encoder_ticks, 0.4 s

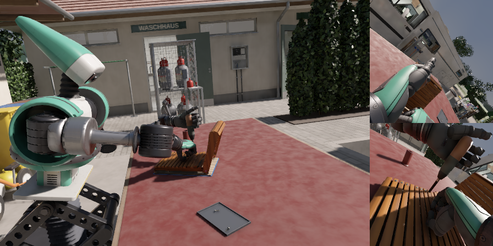R joints 92 9 -104 94 26 -41 77, 492 208 38, 16 28 -95, 70 64 31, 0, tips 17 36 106, 18 58 108, 6 43 74, -10 40 66, -21 39 59. L joints 10 41 9 108 121 -45 18, 528 220 221, 7 -100 3, -99 -7 -8, 0, tips 64 -96 80, 23 -63 94, 5 -65 99, -12 -60 94, -29 -55 80. Torso joints 182. Base. Camera 361 -936 481, 11 97 -22, 99 -14 -9
3097,2151,864,3122,2341,1577,2928,0,17,36,106,18,58,108,6,43,74,-10,40,66,-21,39,59,2165,2512,2149,3273,3422,1537,2257,0,64,-96,80,23,-63,94,5,-65,99,-12,-60,94,-29,-55,80,182,0,0,2048

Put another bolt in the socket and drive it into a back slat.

3096,2152,864,3122,2340,1577,2929,0,18,36,107,18,58,108,6,43,74,-10,40,65,-21,39,59,2165,2512,2148,3274,3421,1538,2259,0,64,-96,79,23,-63,94,5,-65,99,-12,-60,94,-30,-55,80,181,0,0,2048
